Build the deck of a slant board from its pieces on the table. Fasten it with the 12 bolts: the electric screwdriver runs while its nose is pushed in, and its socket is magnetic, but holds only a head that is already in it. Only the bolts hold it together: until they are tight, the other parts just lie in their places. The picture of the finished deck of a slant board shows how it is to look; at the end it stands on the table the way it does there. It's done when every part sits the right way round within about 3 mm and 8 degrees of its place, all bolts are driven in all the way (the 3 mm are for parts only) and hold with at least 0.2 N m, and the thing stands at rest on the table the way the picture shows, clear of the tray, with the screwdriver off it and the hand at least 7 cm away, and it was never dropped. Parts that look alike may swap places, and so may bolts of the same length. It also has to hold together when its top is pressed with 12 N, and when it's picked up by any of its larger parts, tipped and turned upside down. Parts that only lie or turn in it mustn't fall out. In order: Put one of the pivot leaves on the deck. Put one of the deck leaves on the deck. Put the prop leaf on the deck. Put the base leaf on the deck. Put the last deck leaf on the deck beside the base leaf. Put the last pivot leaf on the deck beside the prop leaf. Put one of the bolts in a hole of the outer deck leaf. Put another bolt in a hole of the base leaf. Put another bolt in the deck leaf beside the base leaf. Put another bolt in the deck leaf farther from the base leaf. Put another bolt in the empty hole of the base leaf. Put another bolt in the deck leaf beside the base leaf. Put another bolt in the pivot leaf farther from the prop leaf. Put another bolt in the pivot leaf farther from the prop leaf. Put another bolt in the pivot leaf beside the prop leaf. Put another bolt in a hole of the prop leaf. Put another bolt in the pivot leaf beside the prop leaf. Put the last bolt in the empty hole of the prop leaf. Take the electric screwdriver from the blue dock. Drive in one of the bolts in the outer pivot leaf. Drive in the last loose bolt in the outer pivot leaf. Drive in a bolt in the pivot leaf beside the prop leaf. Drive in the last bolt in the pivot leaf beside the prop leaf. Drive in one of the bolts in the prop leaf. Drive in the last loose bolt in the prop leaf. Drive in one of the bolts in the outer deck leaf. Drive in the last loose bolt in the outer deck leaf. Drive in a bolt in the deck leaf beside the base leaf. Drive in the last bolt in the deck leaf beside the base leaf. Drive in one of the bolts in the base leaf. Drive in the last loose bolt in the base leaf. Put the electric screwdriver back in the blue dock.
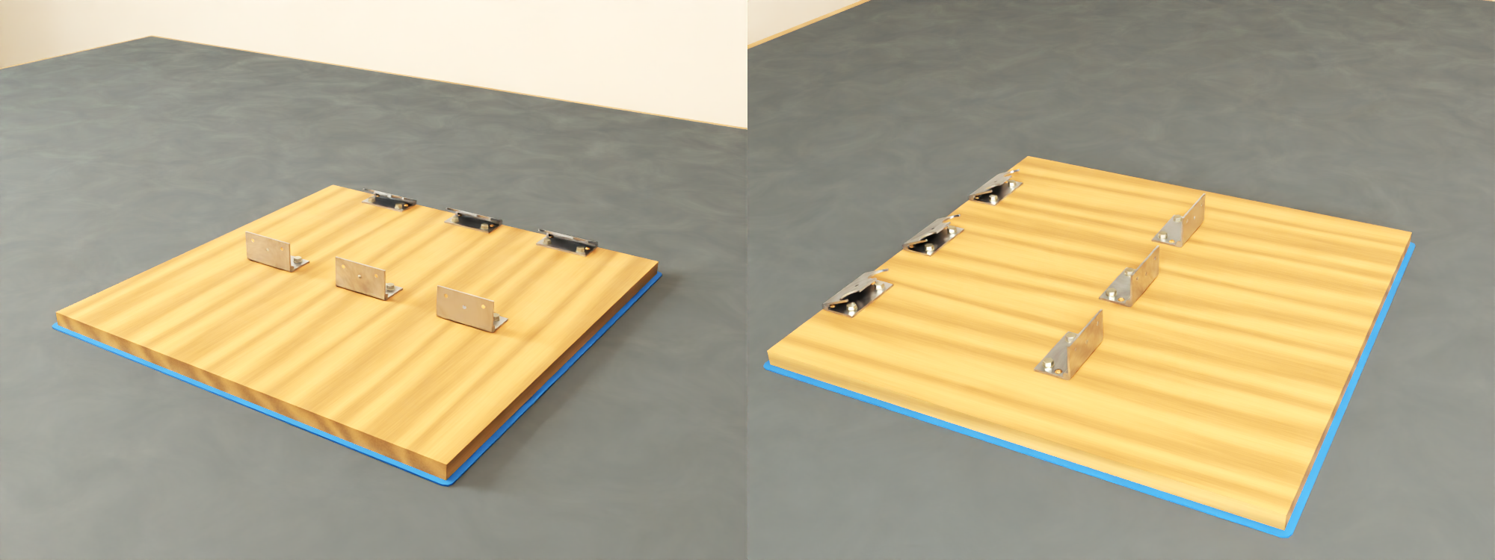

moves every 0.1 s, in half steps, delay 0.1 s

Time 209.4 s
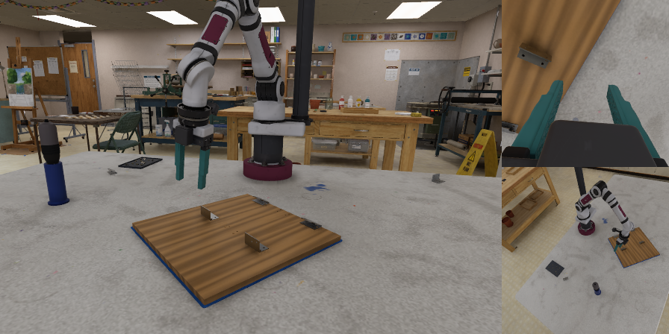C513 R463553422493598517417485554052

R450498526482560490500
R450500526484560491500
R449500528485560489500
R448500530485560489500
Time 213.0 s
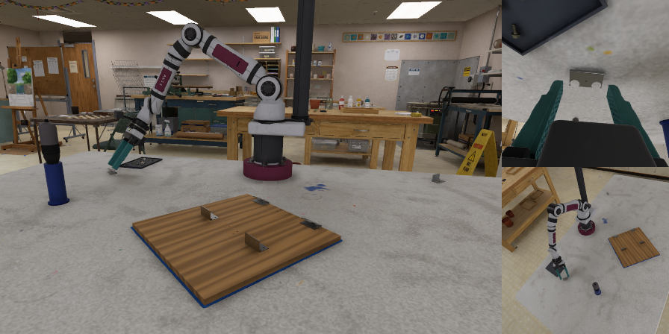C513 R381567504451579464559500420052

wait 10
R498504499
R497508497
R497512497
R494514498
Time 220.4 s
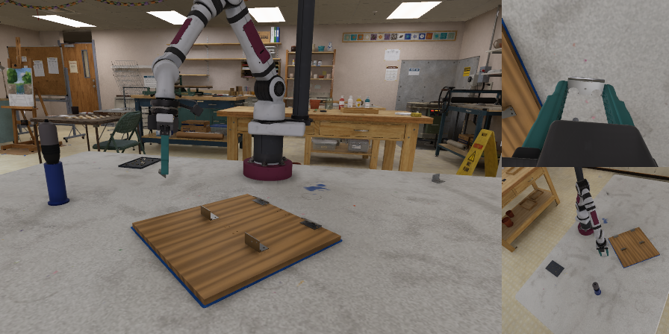C513 R448553439495600492462506592041

R549500477513438510500
R548500479513438510500
R548500479515438511500
R548500479515438511500
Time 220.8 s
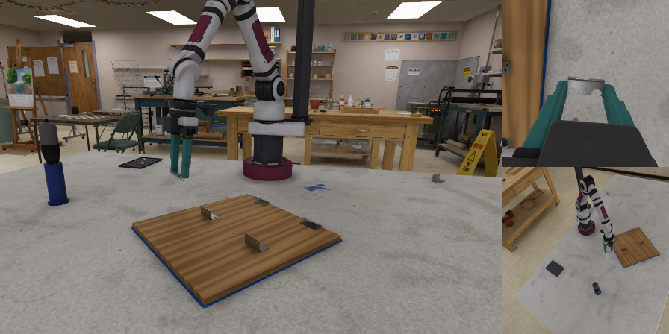C513 R459553434489599499424492564041

R547502481516438509500
R546504483516438509500
R545504482513438510500
R545502482513438510500
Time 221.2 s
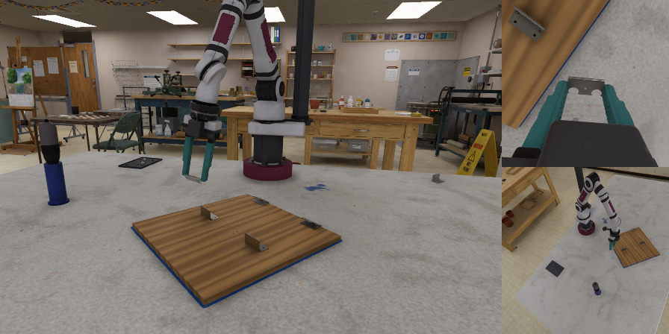C513 R469553430480598504404479520041

R546502483515438511500
R546504485514438513500
R544506484514438513500
R544506484517440511500
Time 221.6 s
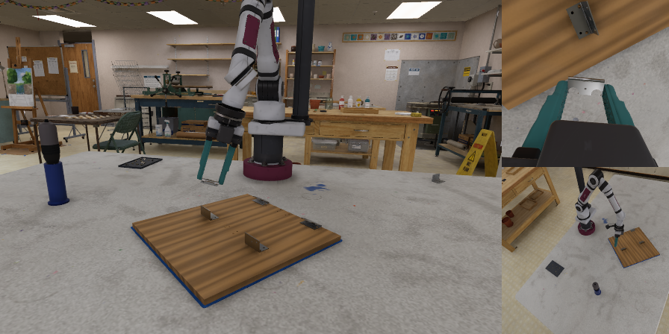C513 R478554427470595503407471477041

R546506485516440513500
R546506485516438513500
R545508486516438513500
R545508486516440513500
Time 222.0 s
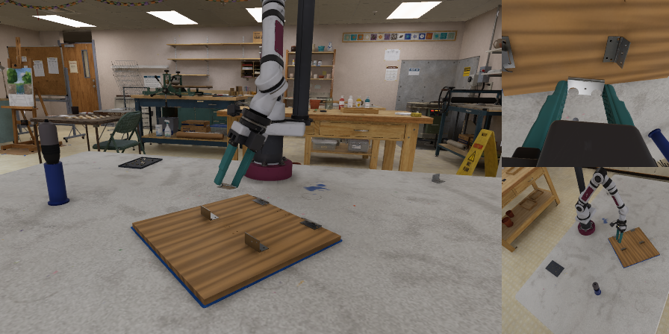C513 R489555423458591497436469430041

R547508487516438513500
R548510490516438513500
R548510490515440515500
R548510490515440515500
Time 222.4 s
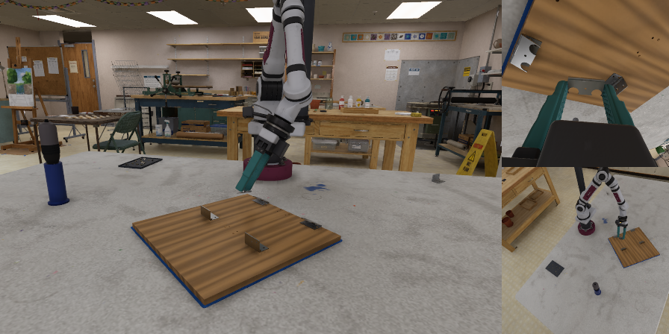C513 R499557420451586487479474406041

R550512491515440515500
R549512492515440515500
R549512492515440515500
R545512495513446514500
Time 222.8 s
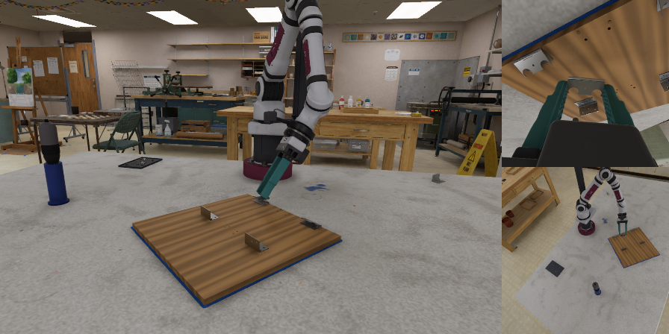C513 R508559418449583476521484403041

R539510495512454514500
R532510496509462510500
R524512499506472507500
R515512500504482506500
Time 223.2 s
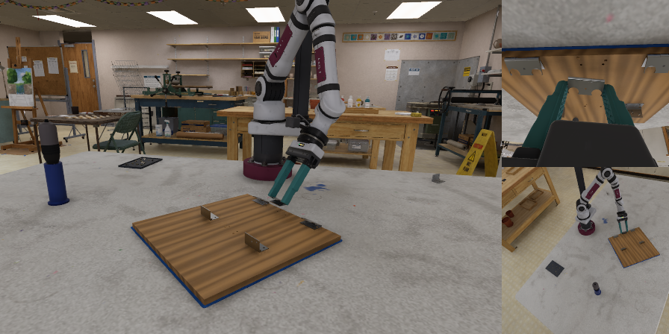C513 R518562417452580464557498418041

R507514499503492503500
R503514499
R502510501500498500500
R502508501
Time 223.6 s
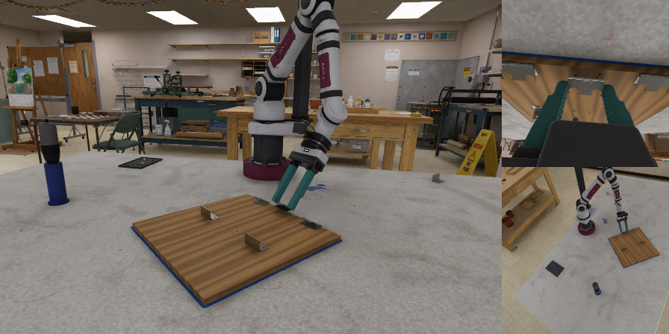C513 R519565417452579463562500421041

R500504500
hold
hold
hold
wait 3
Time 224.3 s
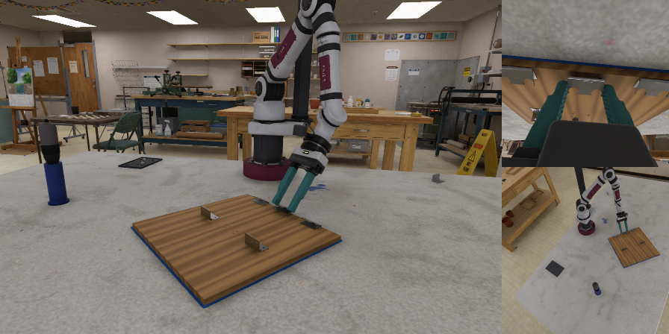C513 R520566417452579462562500422041

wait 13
R500502500
R500504500
R500504500
R500504500
R500504500
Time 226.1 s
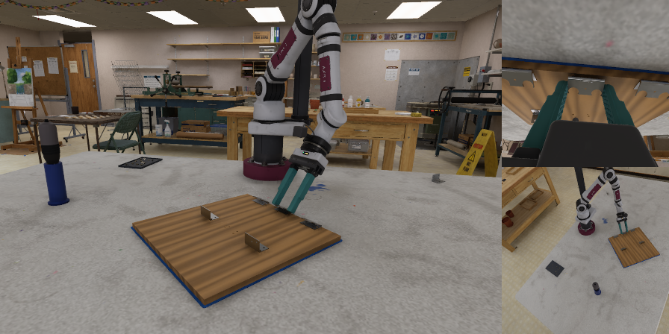C513 R520567417452579462562500422041

R500504500
R500504500
R500504500
R500504500
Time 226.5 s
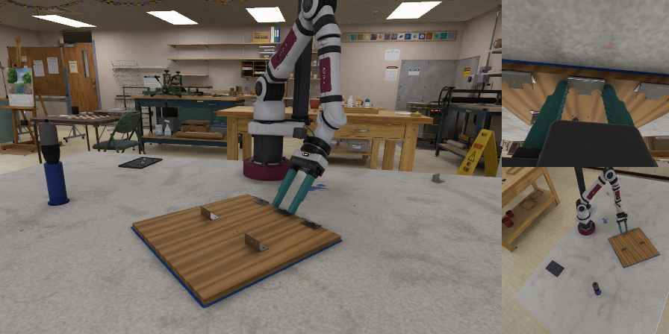C513 R520567417452579462562500422041

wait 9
R500504500501500498515
R500504500501500498511
hold
hold
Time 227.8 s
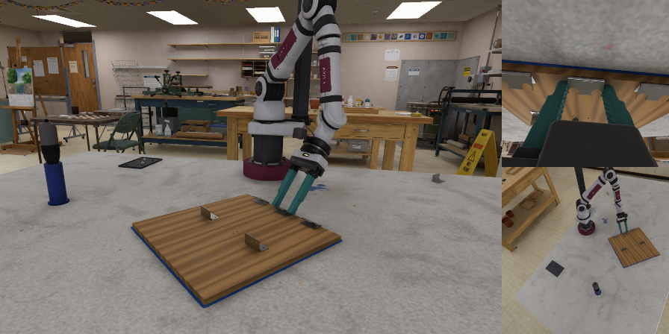C513 R520568417452579462562500422052

hold
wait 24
R500498500
R502494501
R503488503
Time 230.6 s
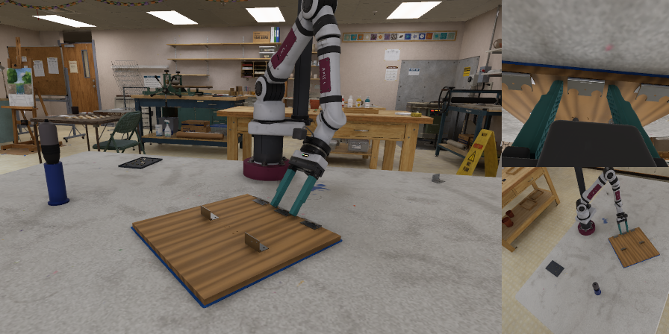C513 R520567417453580462562500422052

R505480504
R509476504500500500496
R520478504501502498500
R533482503502504496500
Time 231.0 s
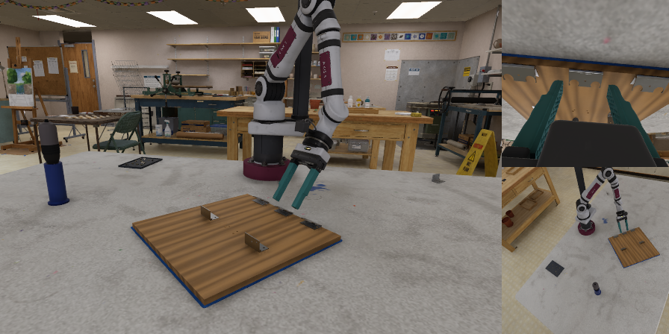C513 R522562418453580463562500422048

R550482506503504493500
R566478508505504489496
R583476515510508482500
R595474521513510475496
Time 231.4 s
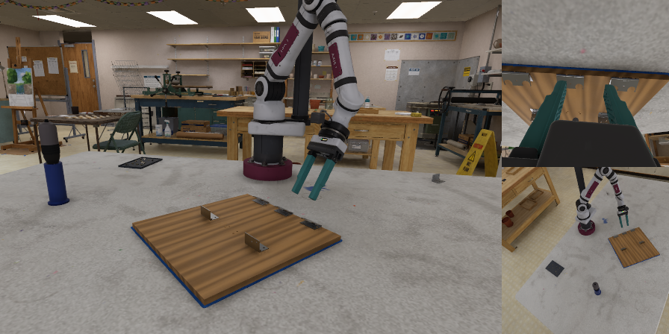C513 R536558420458585468558498419044

R604476527517512470500
R609478531521512466496
R609482535523512462500
R610484538524510458496
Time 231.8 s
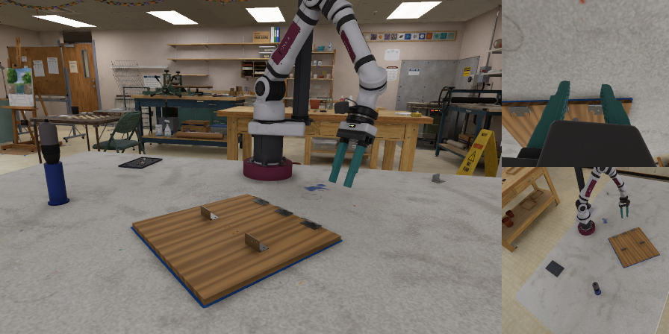C513 R560553427478596483550496414036

R610488542528508455500
R609490544530506456496
R610494549530504456500
R610496553529502458496
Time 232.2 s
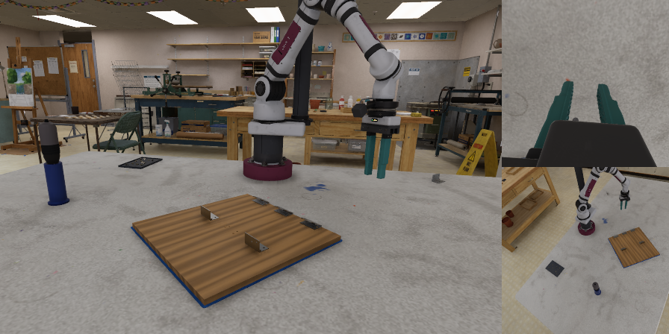C513 R584551437508600503545499411028

R605500555528502460500
R601502558526502459496
R599506559525500463500
R595508562521500466496
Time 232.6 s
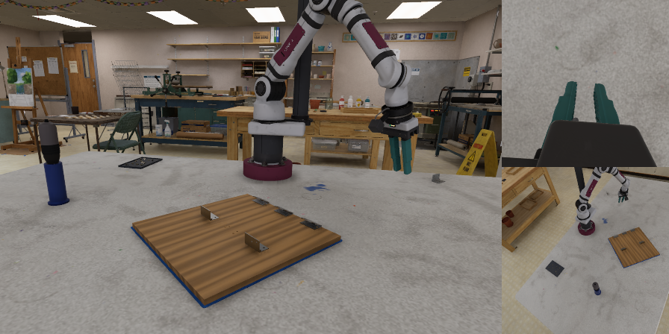C513 R607551450534591521545504411020

R592510565520500467500
R588512568519498471496
R585514571515498474500
R581514576513498475500
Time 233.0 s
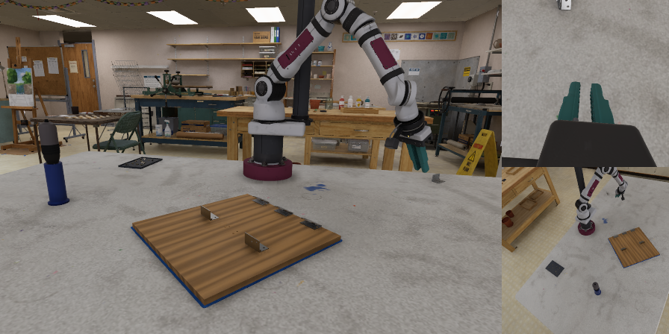C513 R627554465552579533547505412012

R577514578510498476500
R572516581509498478500
R564516579509498480500
R558516574505498483500
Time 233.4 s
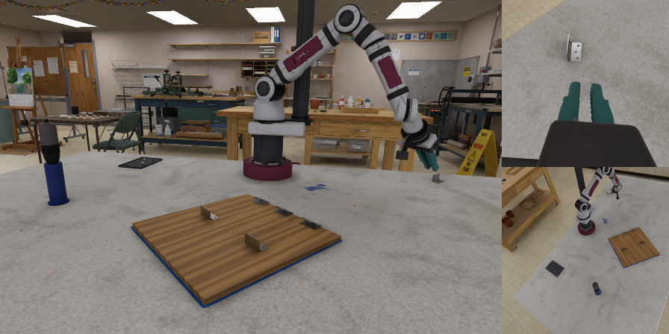C513 R643557482562568539550504413012

R546516565504498486500
R535514552502498490500
R526514537501498492500
R520516526
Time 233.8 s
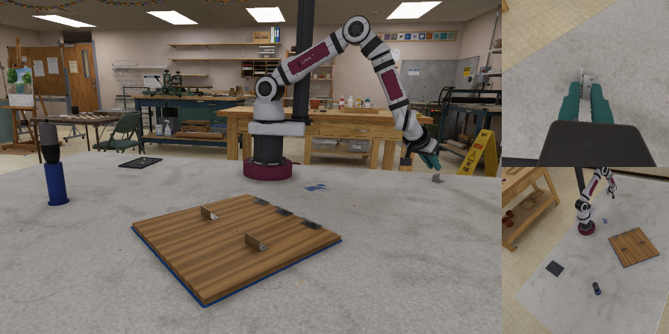C513 R651560494567562541551501414012

R511520515
R508520508501500498500
R505518504
R504512502
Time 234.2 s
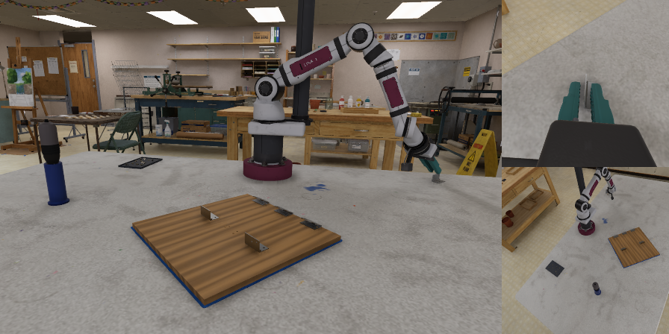C513 R654564496568561541552501414012

R502506501
hold
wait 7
R502500501
R502504501
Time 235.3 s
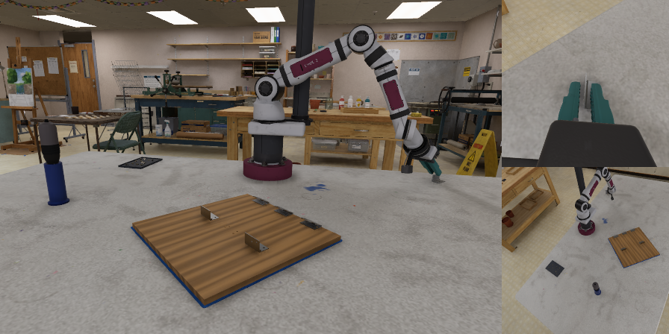C513 R654565496568561541552501414012

R503508503
R505512504
R507516505
R504512502
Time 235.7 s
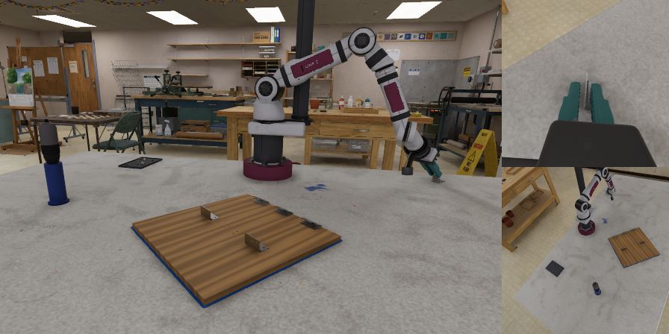C513 R655567497567561541552501414012

R502504501500500500497
hold
R500500500
hold
hold
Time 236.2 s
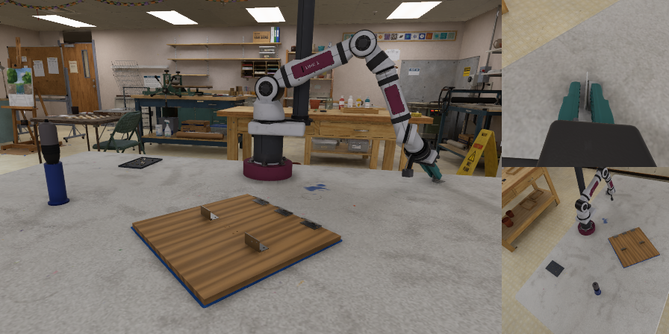C513 R655568497567561541552501414012

hold
R500500500500500500497
hold
R500500500500500500497
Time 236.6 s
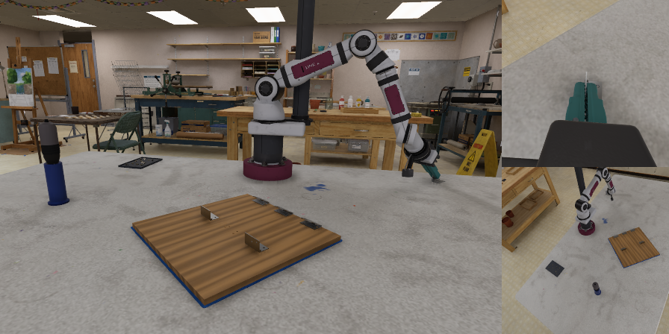C513 R655568497568561541552501414001

hold
hold
R500502500500500500506
hold
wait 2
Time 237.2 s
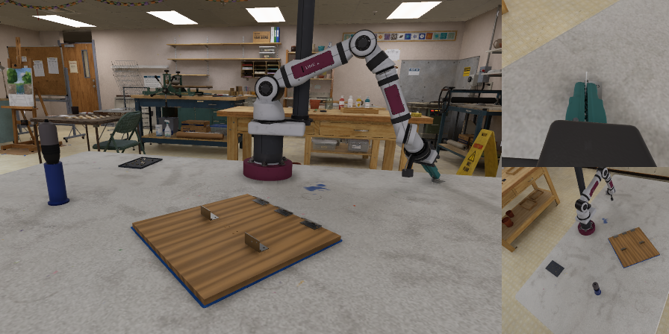C513 R655568497568561541552501414001

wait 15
R500496500
R500490500
R499482497
R496476494502500501500
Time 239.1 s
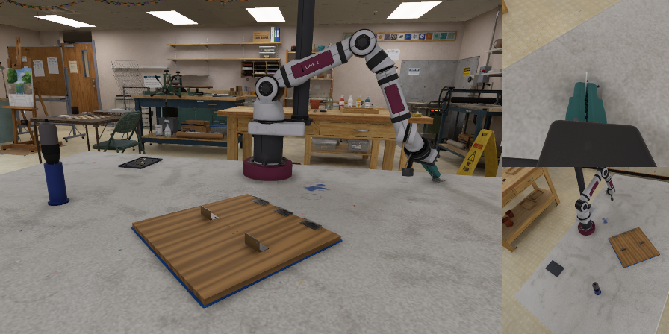C513 R655566497568561541552501414001

R491476485506500502500
R485480474509502504500
R475482461515502506500
R466482447518500510500
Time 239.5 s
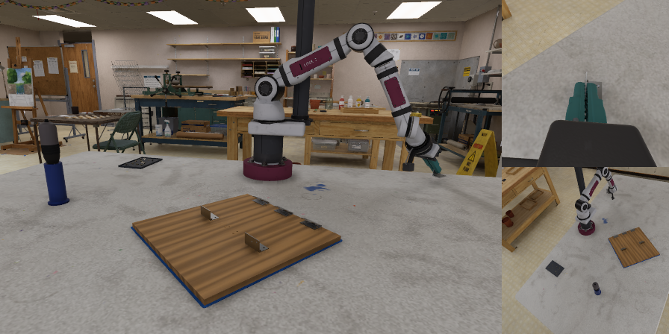C513 R652561492567560544551506414001

R456480436520498515500
R446478427522498520500
R439480424520496526500
R435484423515494530500
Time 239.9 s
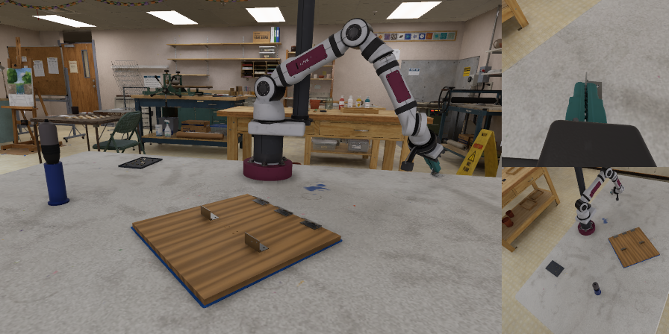C513 R642557478559561554549526417001

R434488424510492537500
R432492430504492543500
R430498434494494550500
R430502434489496556500
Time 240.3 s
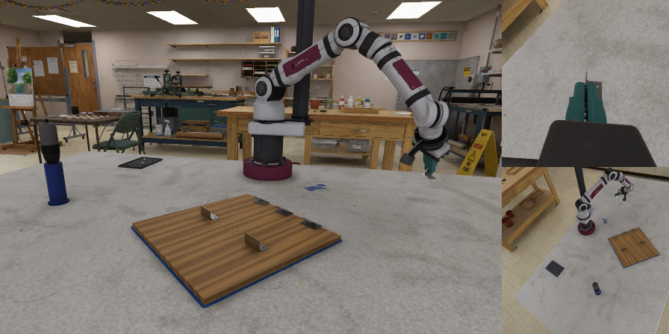C513 R627554462537571560543544421001

R431504438483498560500
R433506443479502560500
R437510449474506561500
R441512455472508560500
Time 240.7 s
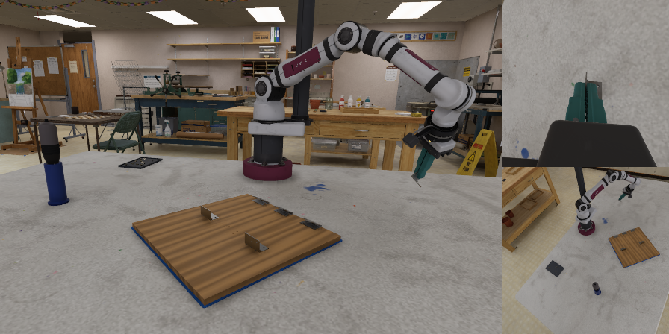C513 R611555449502587550522548415001

R444514459469510558500
R445514461465512557500
R449516467465512552500
R453516472466514549500
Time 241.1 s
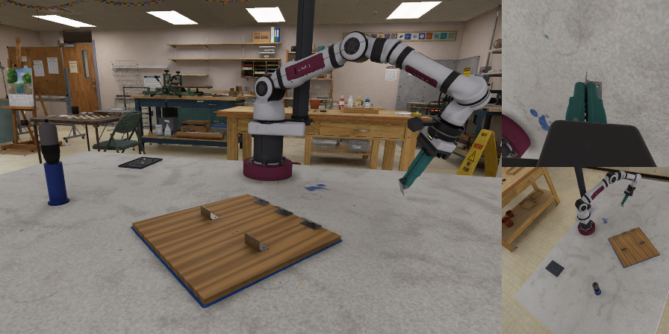C513 R599558440468590530496531405001

R460514477468512541500
R468514482473510534500
R478514486478506526500
R484516491484504517500
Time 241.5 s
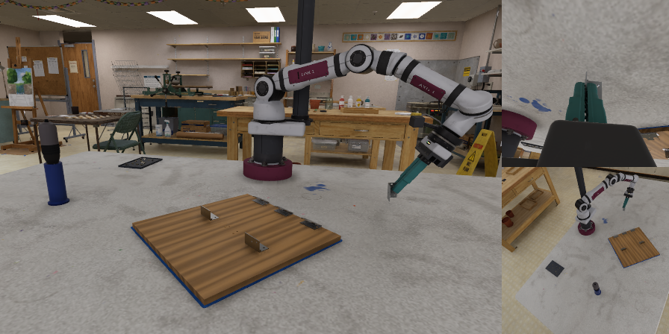C513 R591561435445582516481507402001

R491520496492502509500
R496520498
R500518500499500502500
R500514500
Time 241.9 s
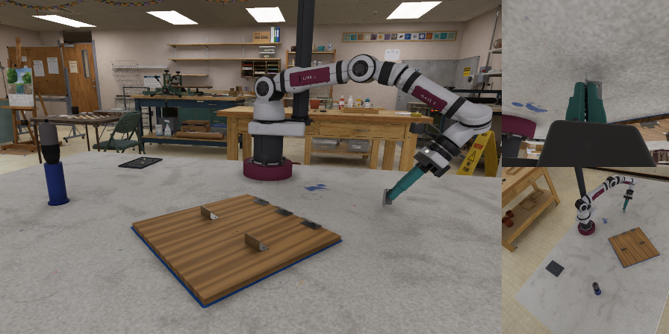C513 R589565434440579512480500402001

R499508502
hold
hold
hold
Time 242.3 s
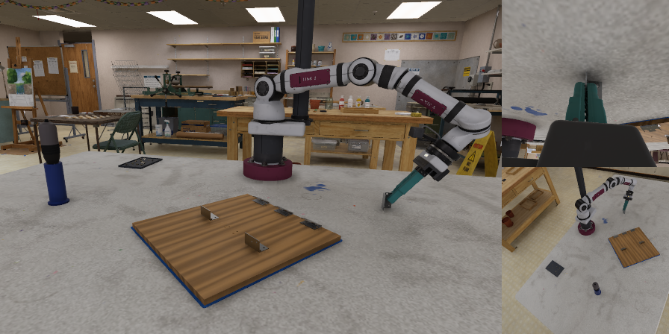C513 R589567435440579512480500402001

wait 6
R500500500500500500514
R500500500500500500511
hold
hold
hold
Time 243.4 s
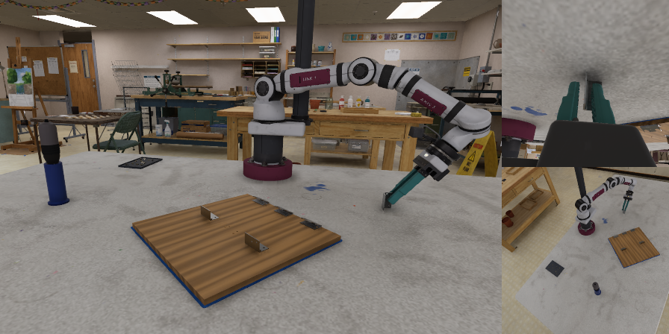C513 R589567435440579512480500402012

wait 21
R503496499
R504488500
R507480499
R508472497
